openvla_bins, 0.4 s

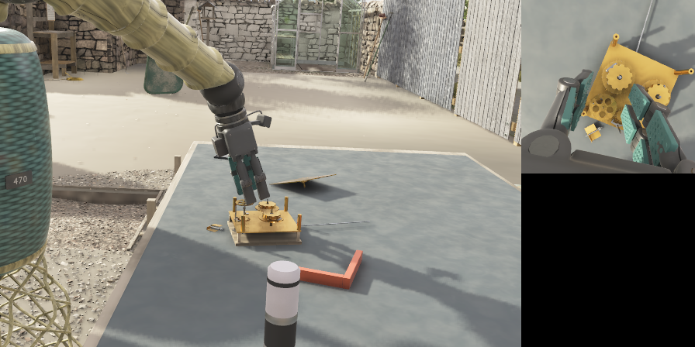R -19 31 1200, 25 89 37, 30 29 -91, 50. Camera 428, 5 -96 -26

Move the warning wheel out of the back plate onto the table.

110 124 118 122 126 138 154
